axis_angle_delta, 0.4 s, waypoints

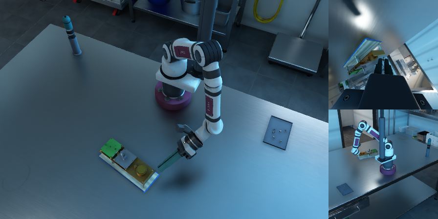R 392 135 100, 73 -48 -49, 69 50 52, 6. Camera 804 348 1128, -52 -25 -82, -44 90 0

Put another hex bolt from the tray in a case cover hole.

position: 0.5 -8.6 0.6; rotation: -0.95 0.29 -0.03 26.2; gripper: 0.0
